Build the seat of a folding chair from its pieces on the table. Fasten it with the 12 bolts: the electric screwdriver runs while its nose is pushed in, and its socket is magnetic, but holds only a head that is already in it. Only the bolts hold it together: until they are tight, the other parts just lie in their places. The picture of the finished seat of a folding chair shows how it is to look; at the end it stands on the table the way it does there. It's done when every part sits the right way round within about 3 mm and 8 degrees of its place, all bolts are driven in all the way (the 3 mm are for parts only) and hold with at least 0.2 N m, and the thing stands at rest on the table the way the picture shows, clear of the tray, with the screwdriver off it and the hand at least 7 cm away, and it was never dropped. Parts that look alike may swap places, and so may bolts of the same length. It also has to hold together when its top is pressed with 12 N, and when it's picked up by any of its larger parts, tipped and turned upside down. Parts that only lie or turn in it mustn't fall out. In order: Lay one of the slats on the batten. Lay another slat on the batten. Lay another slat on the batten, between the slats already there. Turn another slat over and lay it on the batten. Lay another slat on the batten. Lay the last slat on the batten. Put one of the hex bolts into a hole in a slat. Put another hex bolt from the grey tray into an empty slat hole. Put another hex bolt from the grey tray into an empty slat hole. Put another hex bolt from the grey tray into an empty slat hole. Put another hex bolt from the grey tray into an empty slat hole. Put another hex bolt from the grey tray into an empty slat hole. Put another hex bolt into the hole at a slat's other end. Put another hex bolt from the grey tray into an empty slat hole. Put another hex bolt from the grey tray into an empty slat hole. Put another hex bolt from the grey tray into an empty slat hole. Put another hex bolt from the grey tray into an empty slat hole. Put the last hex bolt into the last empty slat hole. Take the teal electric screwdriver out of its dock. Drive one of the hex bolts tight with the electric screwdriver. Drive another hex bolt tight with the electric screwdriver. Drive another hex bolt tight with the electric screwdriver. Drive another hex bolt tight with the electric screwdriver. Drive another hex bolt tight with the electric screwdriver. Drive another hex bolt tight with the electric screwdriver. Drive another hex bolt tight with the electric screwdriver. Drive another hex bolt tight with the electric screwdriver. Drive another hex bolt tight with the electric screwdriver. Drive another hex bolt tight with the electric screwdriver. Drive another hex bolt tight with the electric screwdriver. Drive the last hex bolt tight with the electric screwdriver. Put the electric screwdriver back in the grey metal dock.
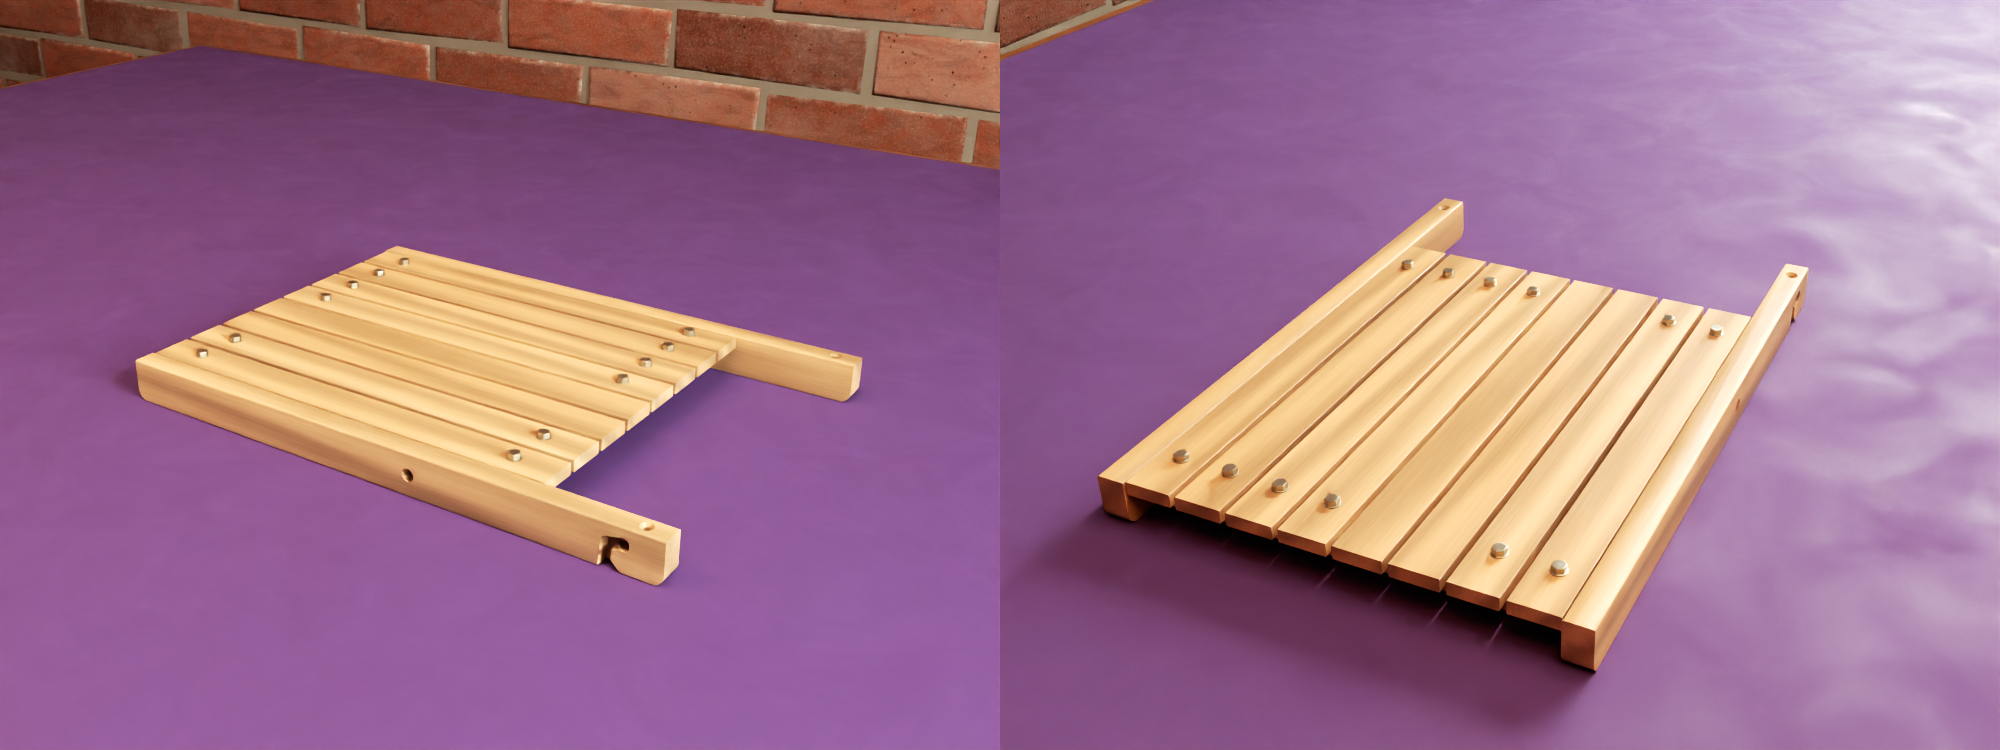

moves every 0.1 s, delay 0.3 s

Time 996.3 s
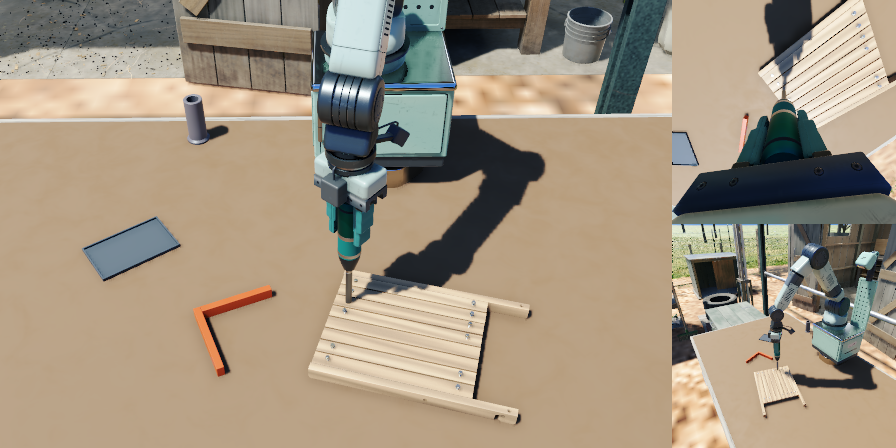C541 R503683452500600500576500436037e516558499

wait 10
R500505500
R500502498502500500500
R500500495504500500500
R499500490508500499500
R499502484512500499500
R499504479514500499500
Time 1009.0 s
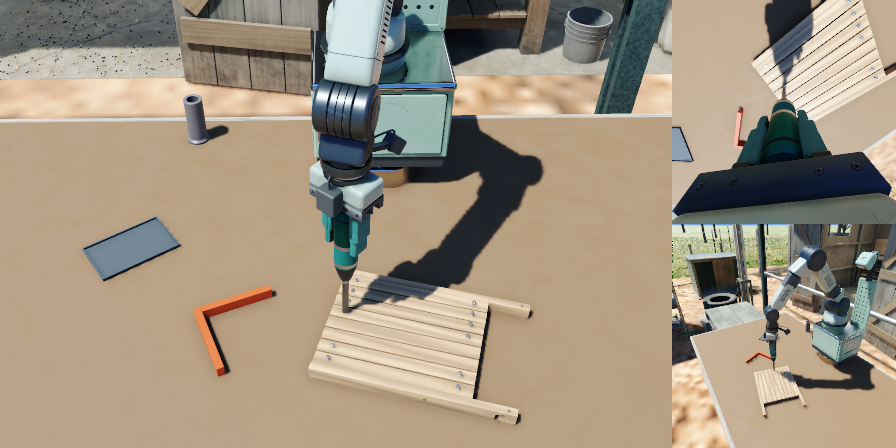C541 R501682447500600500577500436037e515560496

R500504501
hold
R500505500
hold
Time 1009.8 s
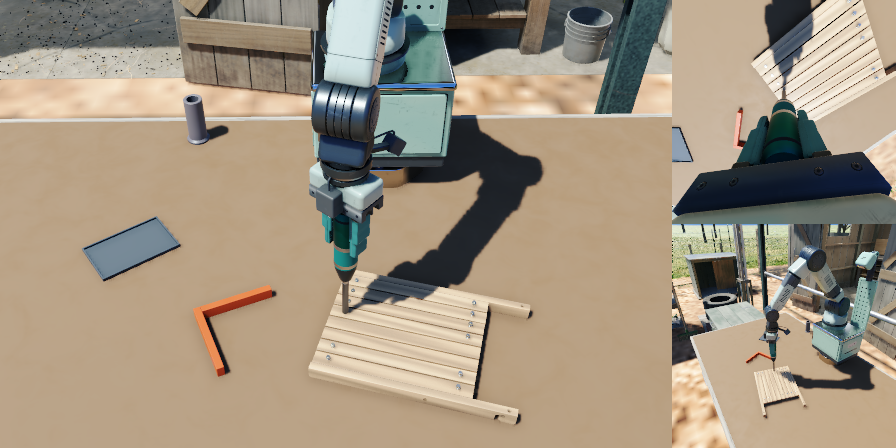C541 R501683447500600500576500436037e515561496

R500505500
hold
hold
hold
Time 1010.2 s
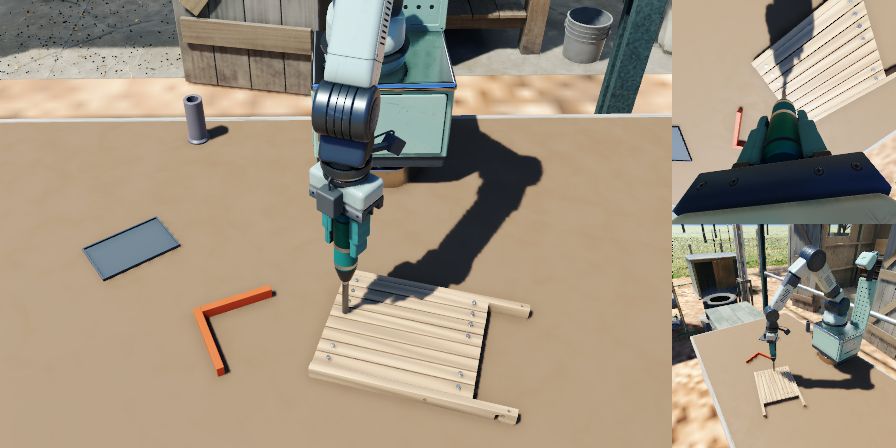C541 R501683447500600500577500436037e515561496

hold
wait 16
R499502499501500499500
R497500497502500498500
R494500493505500496500
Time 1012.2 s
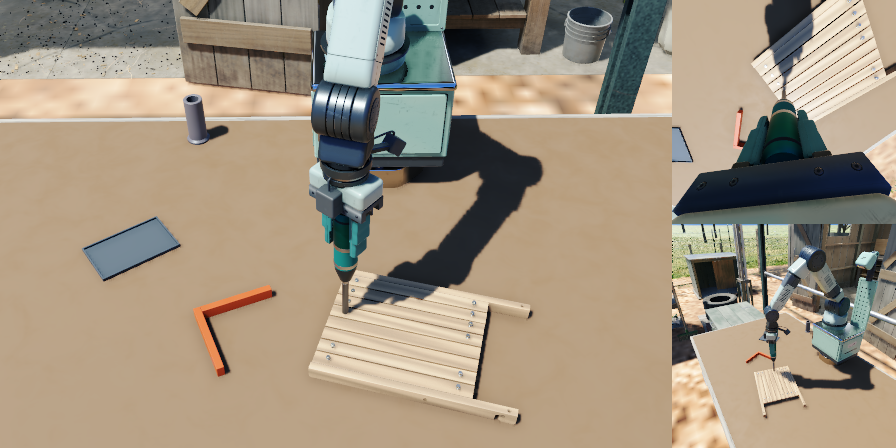C541 R501683447500600500576500436037e515561496

R491502488509500494500
R489504484511500492500
R488506482513500491500
R487507481513500491500
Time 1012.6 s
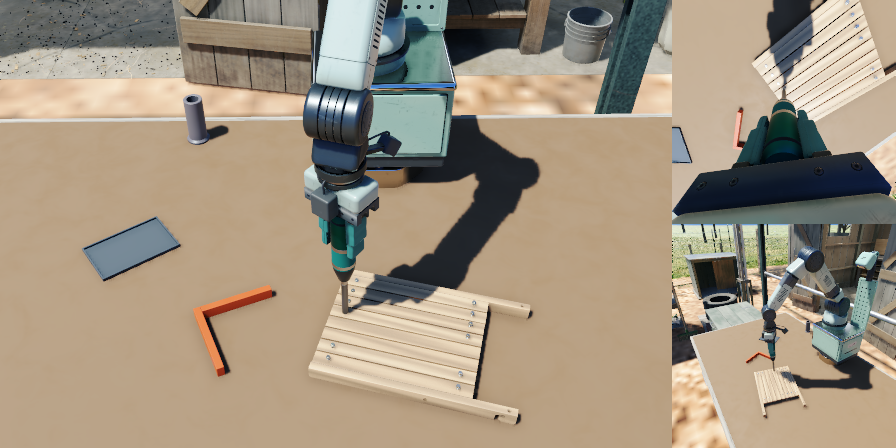C541 R500682445504600505577500436037e512562494

R487509482512500491500
R489509485510500492500
R492508487508500495500
R495505491505500497500
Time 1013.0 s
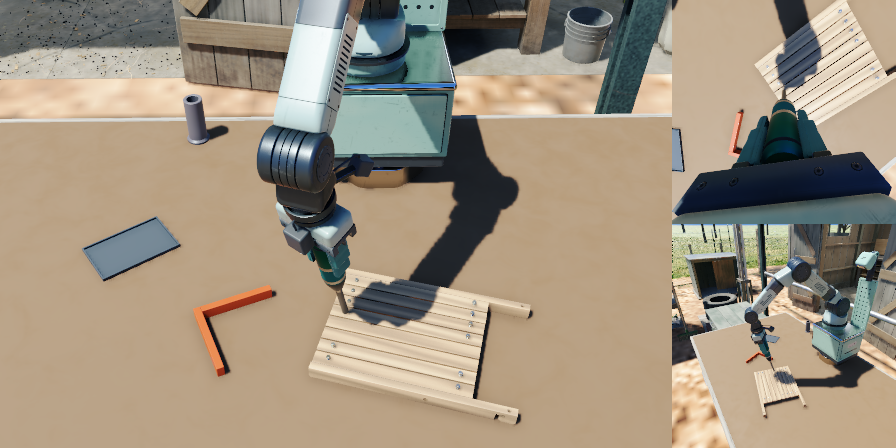C541 R495683437517595525577503436037e504575482

R496502495502500498500
R498497498
R500494499498500501500
R502491501497500502500
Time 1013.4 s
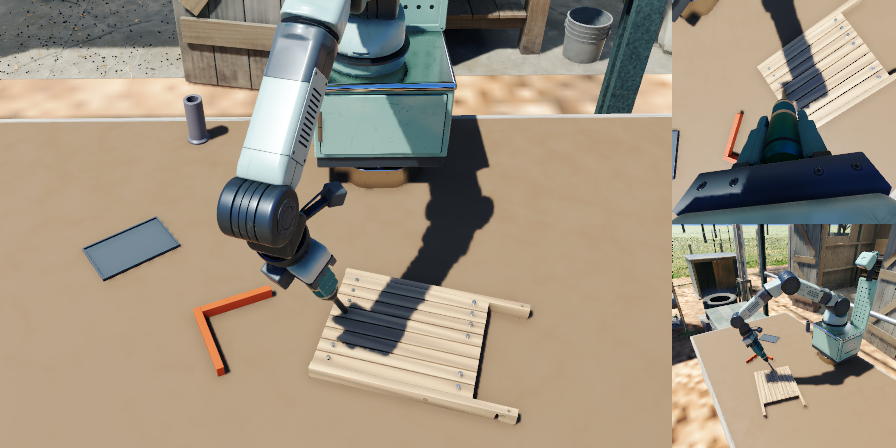C541 R491686432527588539577505437037e497590474

R503489502495500504500
R504486502492500506500
R505483502489500508500
R506485499487500509500
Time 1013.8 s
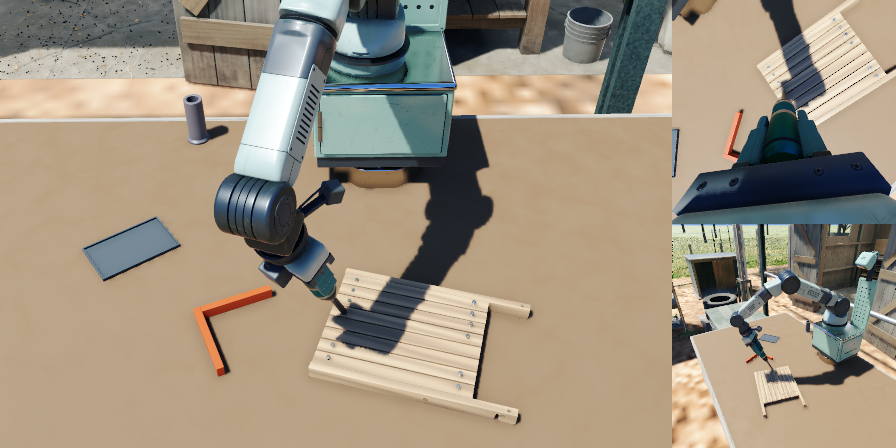C541 R491684432526589537577504437037e497588475

R506488496486500510500
R505494493486500510500
R505498492487500509500
R504499493490500507500
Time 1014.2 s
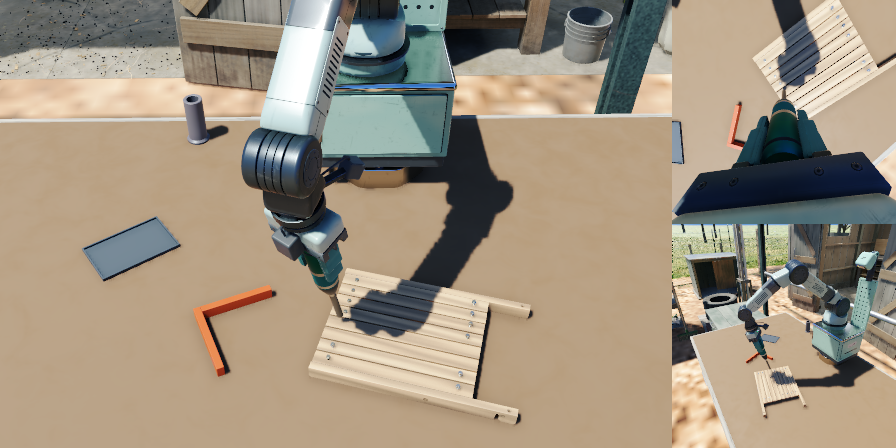C541 R493678432515597521577502436037e504575483

R502500495494500504500
R500500497497500502500
R500499499
hold
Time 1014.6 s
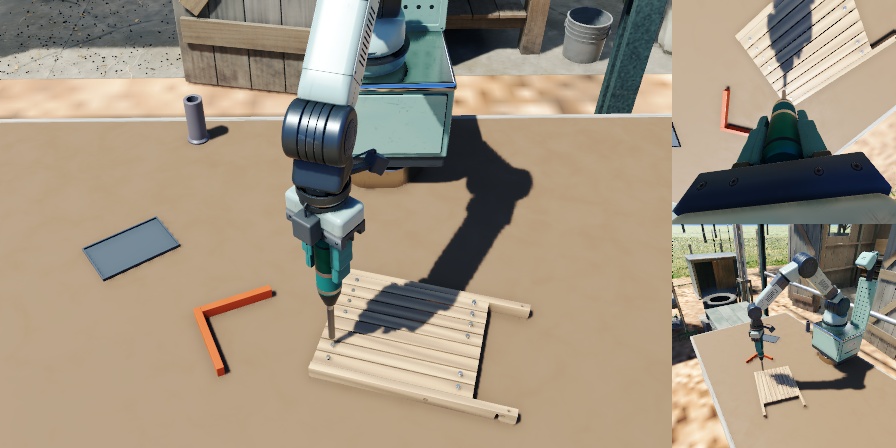C541 R495677429502600502577500436037e511567489

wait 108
R500499500
R500500501
R501501501
R502501502
R502501502
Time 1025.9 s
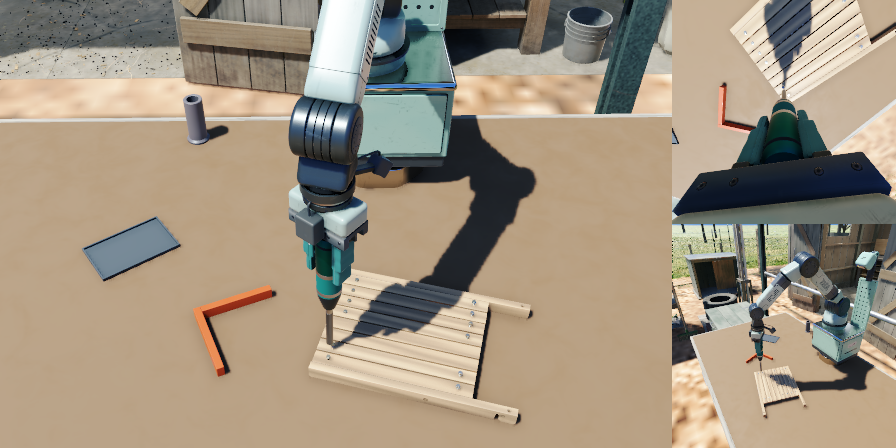C541 R495678428500600499577500436037e512567489

R502501502
R501502502
R501502502
R501502501
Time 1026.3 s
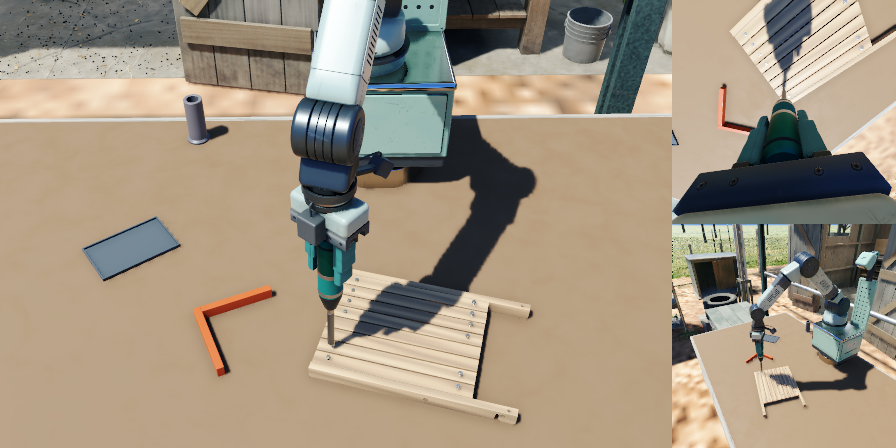C541 R496679429500600499577500436037e512567489

R501502500
R500502500
R500503500
R499504500
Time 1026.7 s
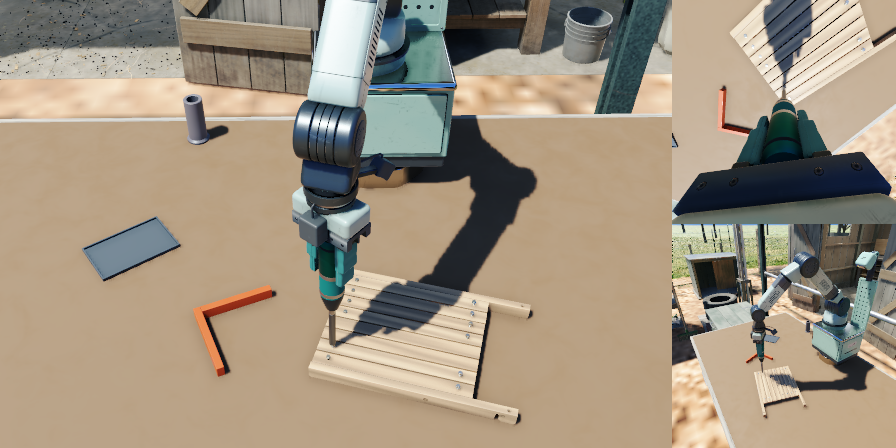C541 R496680430500600499577500436037e512567489

hold
R500504500
hold
R500503500
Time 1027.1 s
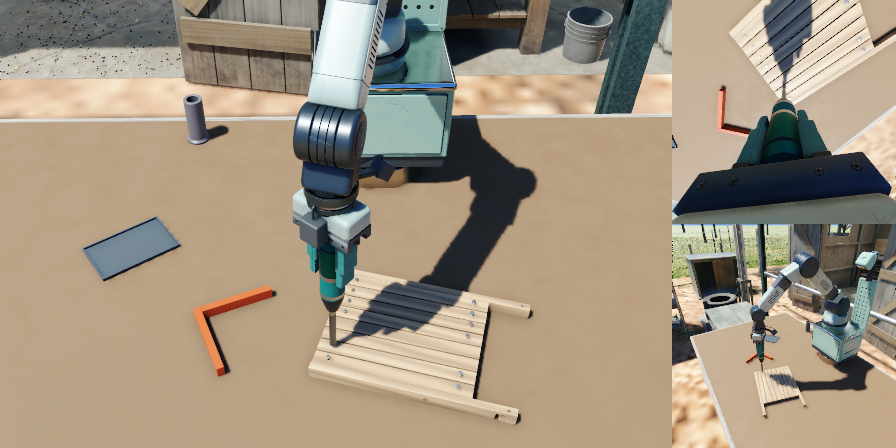C541 R496680430500600500577500436037e512568489

R500504501
hold
R500504500
R500504500
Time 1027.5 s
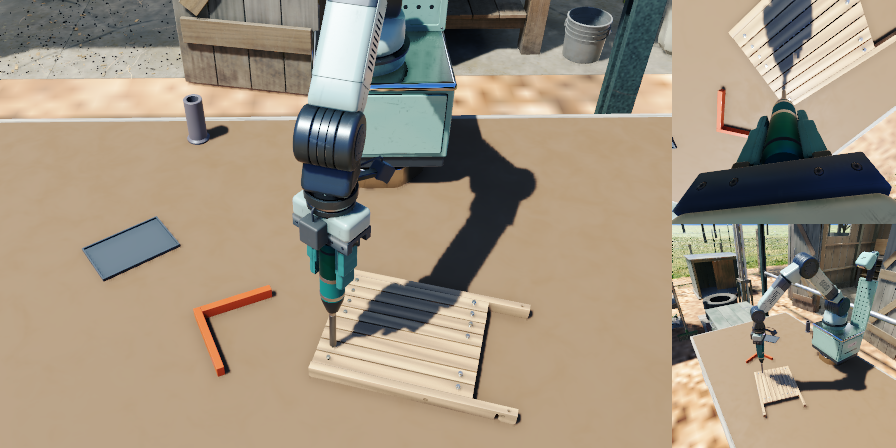C541 R496681430500600500577500436037e512568488

hold
hold
hold
hold
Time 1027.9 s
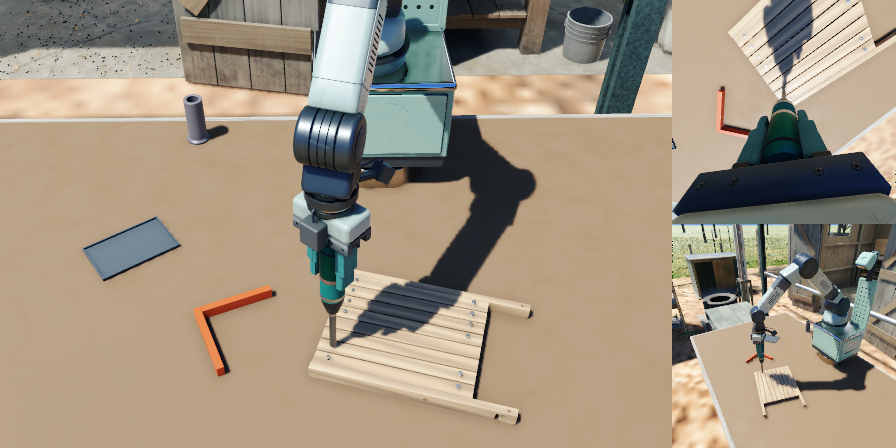C541 R496682430500600500577500436037e512568488

R500504501
hold
hold
hold
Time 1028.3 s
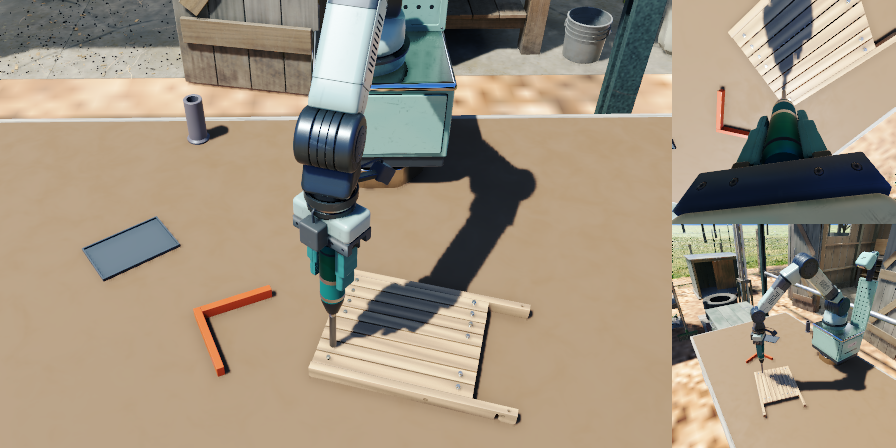C541 R496682430500600500577500436037e512568488

R500504500
hold
hold
R500504500
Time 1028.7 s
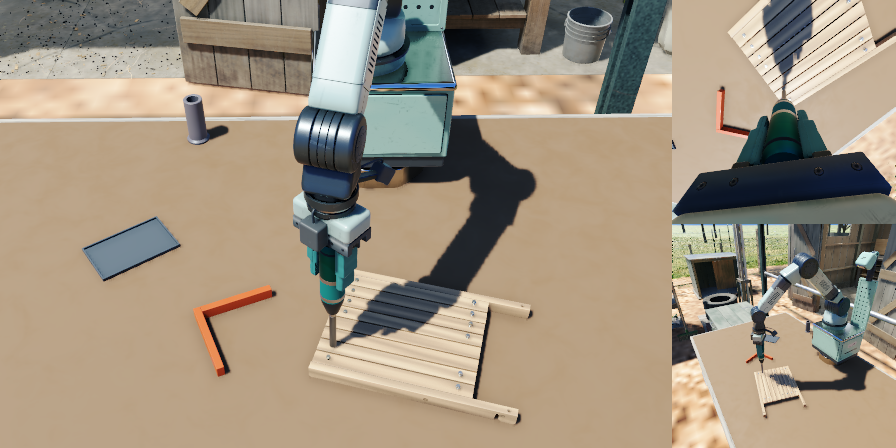C541 R496682430500600499577500436037e512568488

hold
hold
hold
hold
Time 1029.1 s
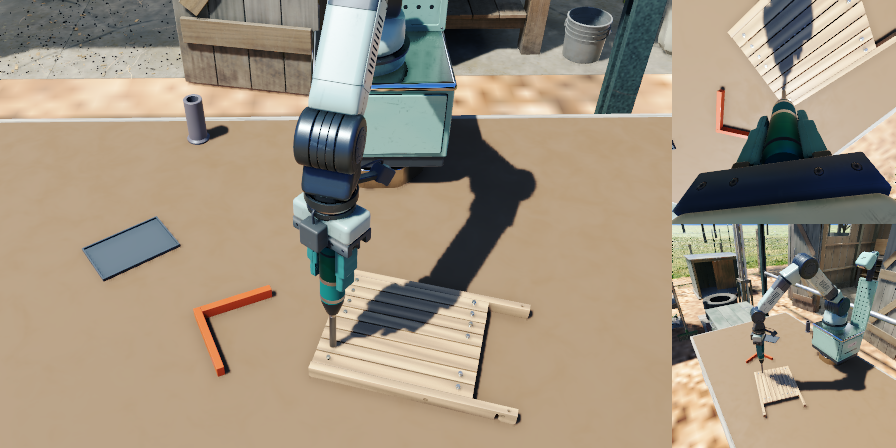C541 R496682429500600500577500436037e512569488

R500504500
hold
R500504501
hold
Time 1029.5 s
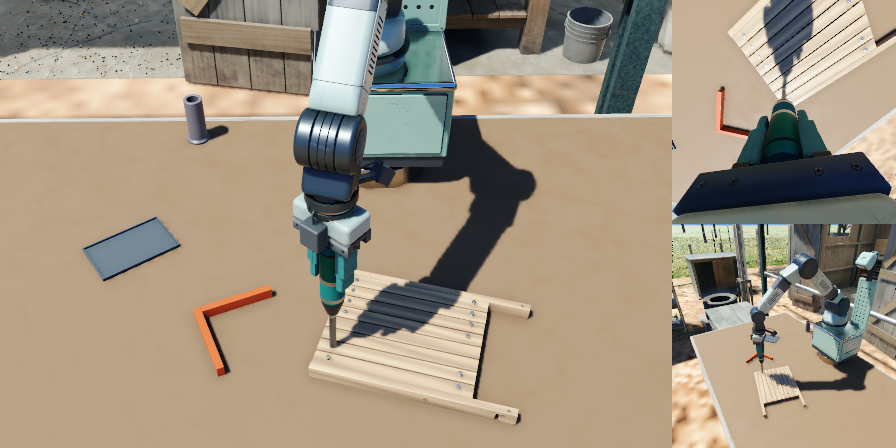C541 R496682429500600500577500436037e512569488

hold
R500504500
hold
hold
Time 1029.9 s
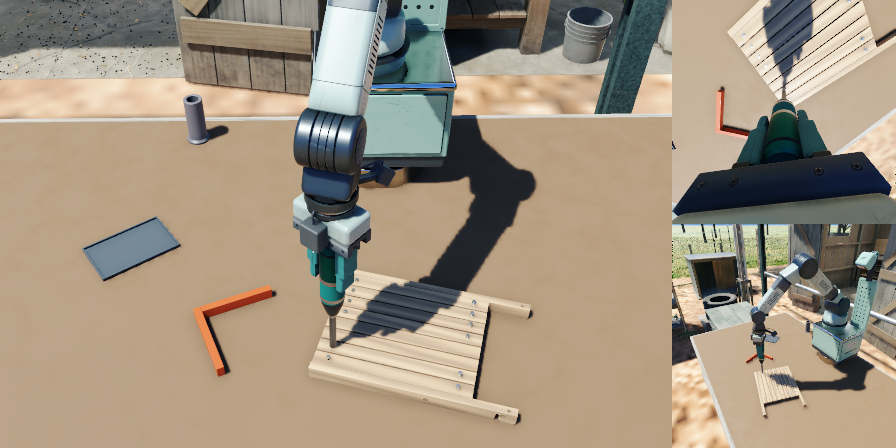C541 R496682430500600500577500436037e512569488

R500504500
hold
R500505500
hold
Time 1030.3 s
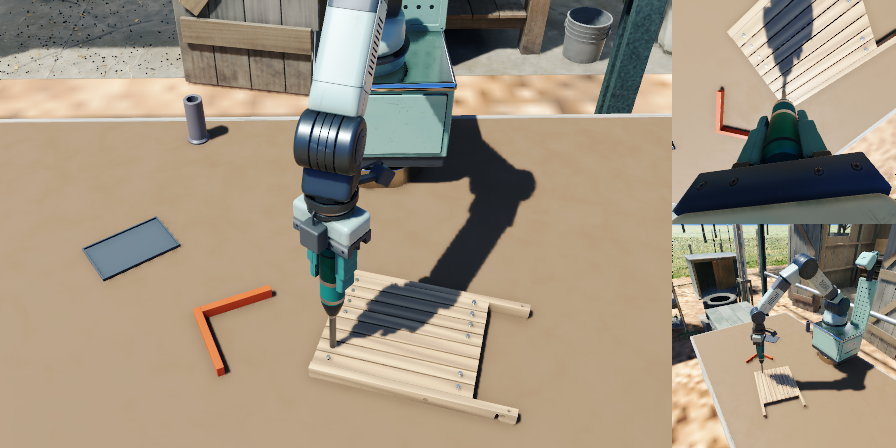C541 R496683429500600500577500436037e512569488

hold
hold
R500506501
hold
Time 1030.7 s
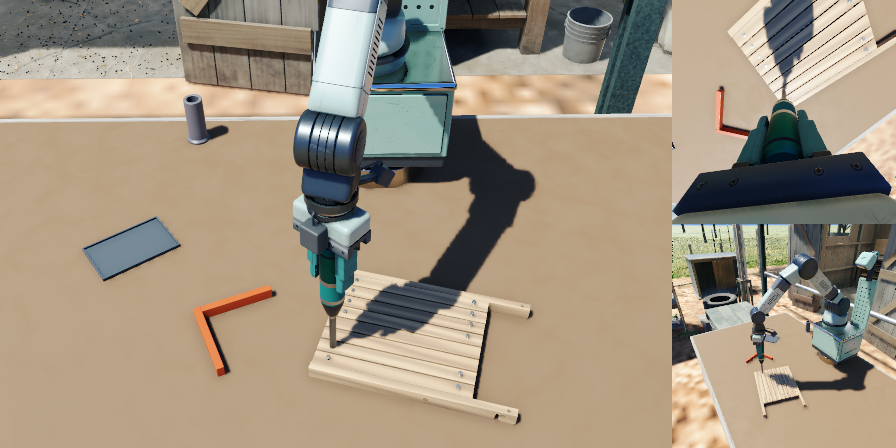C541 R496683429500600500577500437037e512569487

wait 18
R498504501500500499500
R496501501499500497500
R491500501499500493500
R485501502499500490500
